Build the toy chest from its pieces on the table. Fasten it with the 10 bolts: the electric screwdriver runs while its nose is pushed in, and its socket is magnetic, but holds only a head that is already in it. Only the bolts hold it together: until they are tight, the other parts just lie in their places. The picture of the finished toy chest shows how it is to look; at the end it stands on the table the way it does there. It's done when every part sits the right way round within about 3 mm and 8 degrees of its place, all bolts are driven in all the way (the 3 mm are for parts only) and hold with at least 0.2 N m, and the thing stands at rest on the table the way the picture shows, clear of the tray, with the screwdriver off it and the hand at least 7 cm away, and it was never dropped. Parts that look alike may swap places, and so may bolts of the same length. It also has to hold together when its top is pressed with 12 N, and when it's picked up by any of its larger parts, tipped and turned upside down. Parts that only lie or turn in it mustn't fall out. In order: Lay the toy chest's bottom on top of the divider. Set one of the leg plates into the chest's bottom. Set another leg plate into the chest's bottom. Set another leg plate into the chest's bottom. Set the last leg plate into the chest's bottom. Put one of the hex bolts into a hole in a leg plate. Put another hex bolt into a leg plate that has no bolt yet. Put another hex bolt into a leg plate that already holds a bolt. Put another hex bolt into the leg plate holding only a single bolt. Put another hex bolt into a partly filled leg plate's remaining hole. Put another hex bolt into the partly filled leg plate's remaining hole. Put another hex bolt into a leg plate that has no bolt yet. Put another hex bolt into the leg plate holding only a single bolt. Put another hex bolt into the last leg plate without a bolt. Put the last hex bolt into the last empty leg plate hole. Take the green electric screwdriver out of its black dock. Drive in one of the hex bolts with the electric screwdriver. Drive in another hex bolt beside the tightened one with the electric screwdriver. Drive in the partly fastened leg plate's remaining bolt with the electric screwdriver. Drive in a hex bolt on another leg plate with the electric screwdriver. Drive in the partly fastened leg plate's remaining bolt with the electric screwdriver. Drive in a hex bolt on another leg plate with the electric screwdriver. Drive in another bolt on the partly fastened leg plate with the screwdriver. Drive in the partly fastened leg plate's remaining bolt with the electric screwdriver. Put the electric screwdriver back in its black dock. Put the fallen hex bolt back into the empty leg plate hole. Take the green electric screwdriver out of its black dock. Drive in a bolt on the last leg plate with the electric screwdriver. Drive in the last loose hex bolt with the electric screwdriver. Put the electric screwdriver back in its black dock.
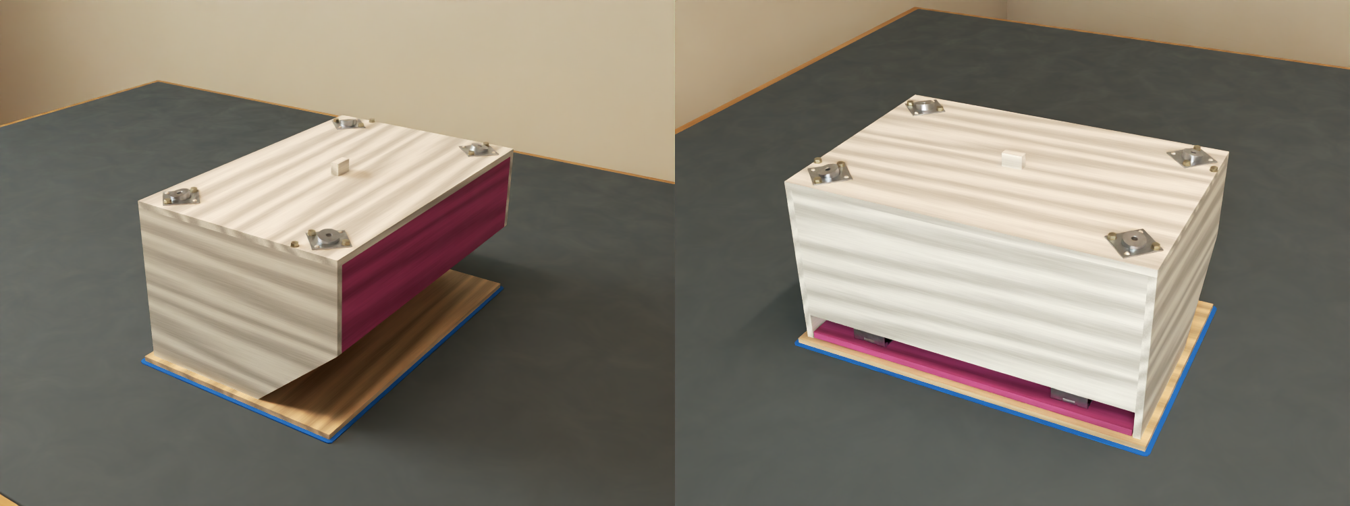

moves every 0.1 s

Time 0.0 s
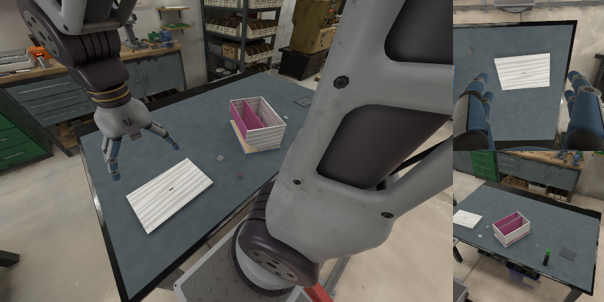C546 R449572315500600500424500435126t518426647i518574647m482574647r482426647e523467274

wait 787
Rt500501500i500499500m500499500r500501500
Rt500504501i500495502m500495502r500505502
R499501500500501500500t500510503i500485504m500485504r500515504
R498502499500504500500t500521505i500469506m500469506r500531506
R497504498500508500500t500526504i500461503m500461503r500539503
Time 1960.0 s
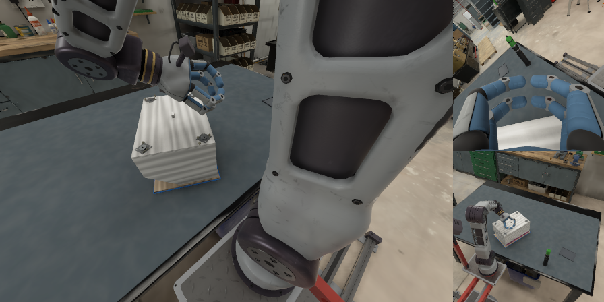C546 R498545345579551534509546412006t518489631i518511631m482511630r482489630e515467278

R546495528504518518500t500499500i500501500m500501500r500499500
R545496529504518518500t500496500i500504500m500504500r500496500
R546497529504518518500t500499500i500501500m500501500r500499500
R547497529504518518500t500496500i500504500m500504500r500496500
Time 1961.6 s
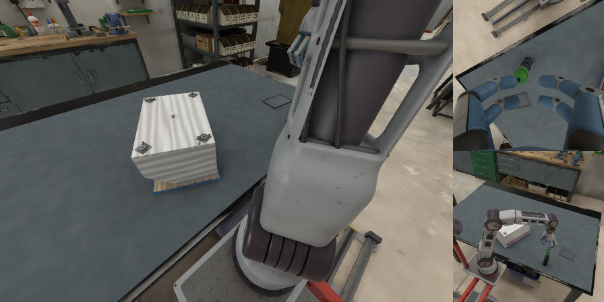C546 R569543388507600499404506473033t518475631i518524631m482524631r482476630e534470299

R522501512502510509500t500490502i500511502m500511502r500489502
R513501508502506505500t500489507i500511507m500512507r500489507
R507501504t500490511i500511511m500511511r500489511
R503500502t500492511i500508511m500510512r500490512
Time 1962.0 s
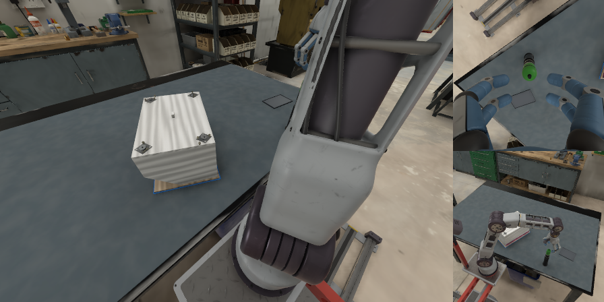C546 R573543391500600500402500480061t518461640i518539640m482539640r482461639e538472304

R501500500500500500500i500506508
Ri500503504
Rt500498501
Rt500499500
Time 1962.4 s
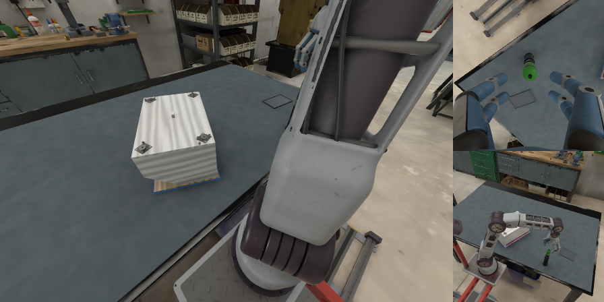C546 R573543391500600500402500480069t518458645i518543645m482543645r482457645e538472304

Rt500498500
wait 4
Rt500496501i500504501m500504501r500496501
Rt500487503i500513503m500513503r500487503
Rt500478503i500523502m500524502r500476502
Rt500476501i500525500m500526500r500475501
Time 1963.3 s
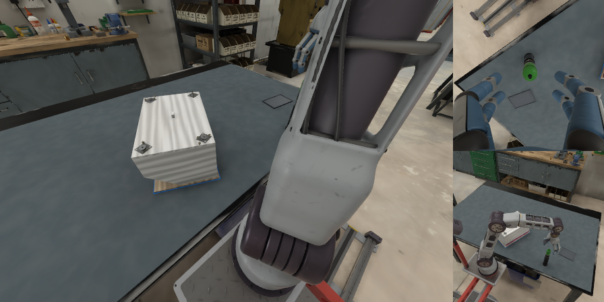C546 R573543391500600500402500480097t519443648i518556648m482556648r482444648e538472304

Rt500485499i500518498r500482498
Rt500490498
Rr500497499
Rt500498499i500501500
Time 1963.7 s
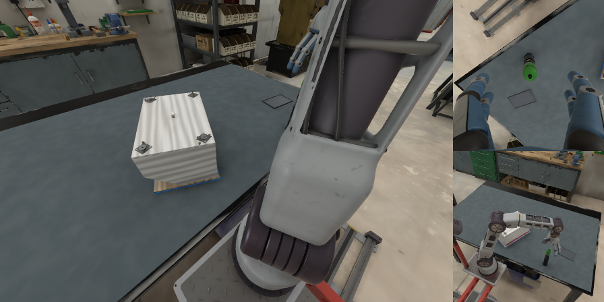C546 R573543391500600500402500480126t519425647i518573646m482574647r482427646e538472304

hold
Rt500501500
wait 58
Rt500501500r500501500
Ri500499500m500499500
R500502500m500499500
R500504500t500504500i500496500m500497500r500504500
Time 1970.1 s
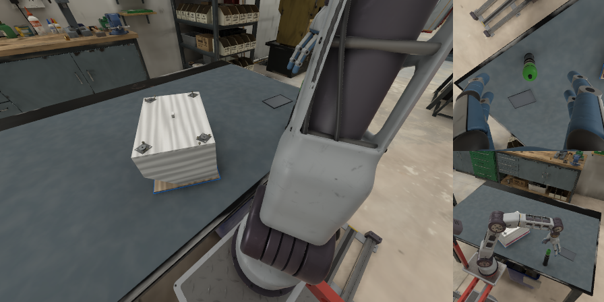C546 R573543391500600500402500480126t519427646i518573647m482573647r482427646e538472304

R500506500t500505501i500494502m500494502r500507502
R500508499t500514504i500479505m500479505r500522505
R499509498t500527504i500460504m500460504r500540504
R499510498t500525503i500462502m500462502r500538502
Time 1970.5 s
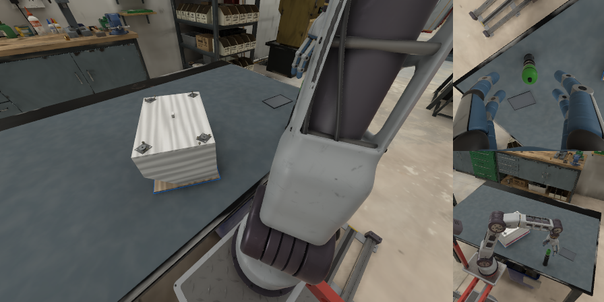C546 R573546390500600500402500480079t519449651i518544652m482544652r482457651e538472304

R499510498t500528498i500458494m500458494r500541494
R500511498t500517496i500474490m500474490r500526490
R500510497t500500496i500513496m500513496r500487497
R500512498t500489498i500527500m500527500r500473500
